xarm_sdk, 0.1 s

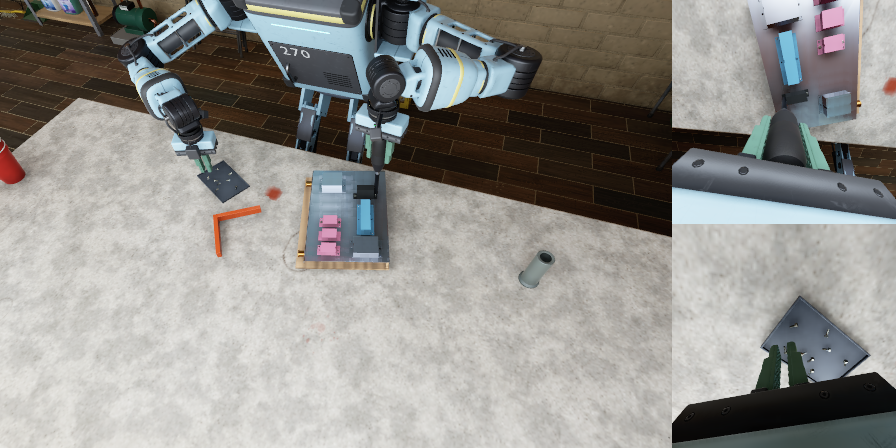R 467 -216 39, -1 0 -100, -38 93 0, 11. L 411 299 193, 1 0 -100, -12 -99 0, 37. Base. Camera 1094 458 857, -55 -23 -81, -34 94 -3
right.set_servo_cartesian([466.9, -216.5, 38.9, 180.0, -0.7, -157.7])
right.set_gripper_position(83)
left.set_servo_cartesian([410.9, 299.0, 192.7, -179.9, -0.7, -7.0])
left.set_gripper_position(287)
base.move(0.0, 0.0, 0.0)

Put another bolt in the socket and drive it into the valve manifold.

right.set_servo_cartesian([466.9, -216.6, 38.9, 180.0, -0.7, -157.7])
left.set_servo_cartesian([411.5, 298.2, 190.6, -179.9, -0.7, -7.0])
left.set_gripper_position(211)
base.move(0.0, -0.1, 0.0)
